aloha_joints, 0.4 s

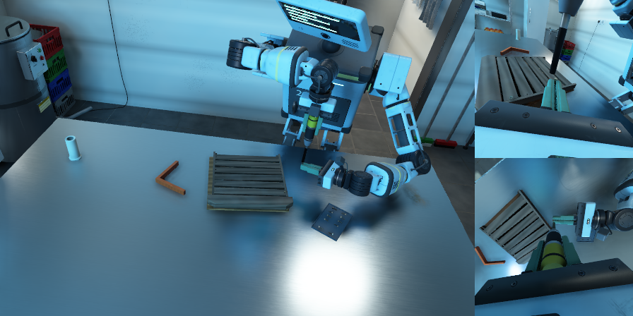R joints 139 8 -89 88 109 -95 81, 460 28 283, 0 0 -100, 0 100 0, 32. L joints 64 34 -45 97 123 -63 105, 453 37 114, -20 -97 -15, -98 20 0, 2. Torso joints 371. Base. Camera 1493 109 937, -74 -24 -63, -36 93 7
[1.114, 0.600, -0.782, 1.699, 2.149, -1.101, 1.826, 0.02, 2.435, 0.141, -1.549, 1.536, 1.911, -1.652, 1.408, 0.29, 0.371, 0.000, 0.000, 0.000]

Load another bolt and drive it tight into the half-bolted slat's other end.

[1.114, 0.600, -0.782, 1.699, 2.148, -1.100, 1.826, 0.03, 2.428, 0.148, -1.549, 1.574, 1.907, -1.640, 1.437, 0.13, 0.371, 0.000, 0.000, 0.000]
